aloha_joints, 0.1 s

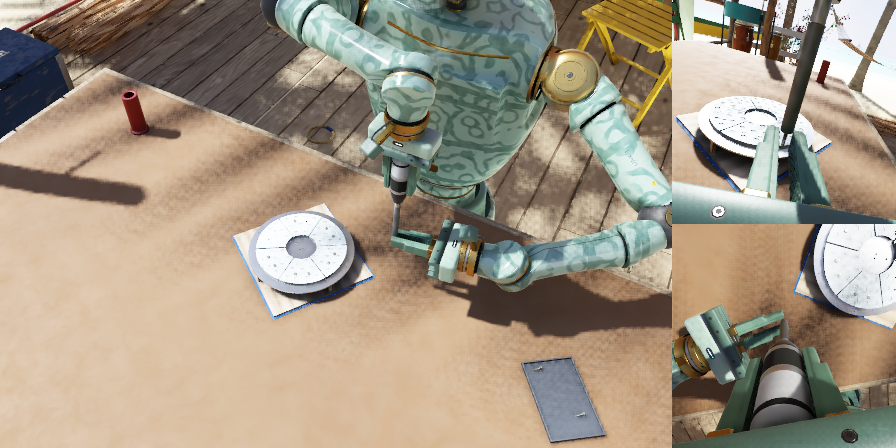R joints 136 0 -101 81 155 -103 108, 472 64 261, 0 1 -100, 1 -100 -1, 33. L joints 59 58 -69 114 -32 33 -106, 471 74 118, 14 -99 -8, -99 -14 1, 10. Torso joints 201. Base. Camera 1157 340 976, -57 -34 -75, -51 86 0
[1.023, 1.007, -1.197, 1.982, -0.565, 0.577, -1.857, 0.09, 2.380, 0.002, -1.760, 1.422, 2.703, -1.793, 1.890, 0.30, 0.201, 0.000, 0.000, 0.000]

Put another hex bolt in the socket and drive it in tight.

[1.002, 1.041, -1.174, 1.987, -0.555, 0.610, -1.882, 0.08, 2.381, 0.002, -1.761, 1.421, 2.708, -1.797, 1.890, 0.21, 0.201, 0.000, 0.000, 0.000]
